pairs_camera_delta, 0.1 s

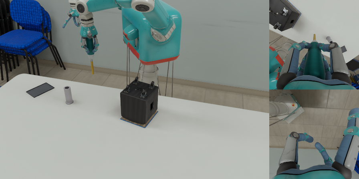R -396 -439 1835, 0 83 55, -51 -47 72, 11, tips 0 -12 111, 96 0 108, 0 12 111, -94 0 110. L -219 -200 1323, 2 84 55, -54 47 -70, 26, tips 0 20 122, 20 0 122, 0 -20 122, -21 0 122. Base. Camera 1693, -1 -84 -55

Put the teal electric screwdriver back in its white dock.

R: position x=-1 y=+1 z=+0 grip=+1 thumb thumb_x=+0 thumb_y=+0 thumb_z=+0 index index_x=-1 index_y=+0 index_z=+1 middle middle_x=+0 middle_y=+0 middle_z=+0 ring ring_x=-3 ring_y=+0 ring_z=-3 | L: position x=-37 y=+13 z=+29 rotation rx=+0.0 ry=+0.0 rz=+0.1 grip=-15 thumb thumb_x=+1 thumb_y=-30 thumb_z=-20 index index_x=-42 index_y=+2 index_z=-37 middle middle_x=+2 middle_y=+40 middle_z=-34 ring ring_x=+40 ring_y=+2 ring_z=-34 | base forward=+0 left=+0 turn_left=+0.0
